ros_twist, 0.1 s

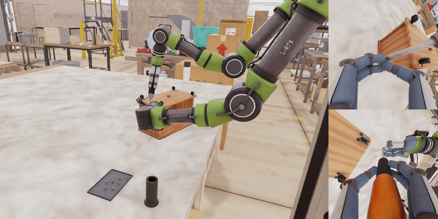R 643 -81 275, -1 47 -88, -37 82 44, 19, tips 0 -19 145, 12 18 146, -12 17 147. L 636 -18 143, 47 -67 -57, -39 -74 55, 0, tips 0 4 128, 12 -4 130, -12 -4 130. Base. Camera 247 913 565, 30 -89 -35, -94 -33 4

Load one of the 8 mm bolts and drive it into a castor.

right_twist: {linear: {x: 0.000, y: 0.000, z: 0.000}, angular: {x: 0.00, y: 0.00, z: 0.00}}
right_gripper: {position: 0.005}
right_thumb: {thumb_x: 0.000, thumb_y: 0.000, thumb_z: 0.000}
right_index: {index_x: 0.000, index_y: 0.000, index_z: 0.000}
right_middle: {middle_x: 0.000, middle_y: 0.000, middle_z: 0.000}
left_twist: {linear: {x: 0.004, y: 0.003, z: -0.015}, angular: {x: 0.00, y: 0.00, z: 0.00}}
left_gripper: {position: 0.001}
left_thumb: {thumb_x: 0.000, thumb_y: 0.000, thumb_z: 0.000}
left_index: {index_x: 0.000, index_y: 0.000, index_z: 0.000}
left_middle: {middle_x: 0.000, middle_y: -0.010, middle_z: 0.009}
cmd_vel: {linear: {x: 0.000, y: 0.000}, angular: {z: 0.00}}
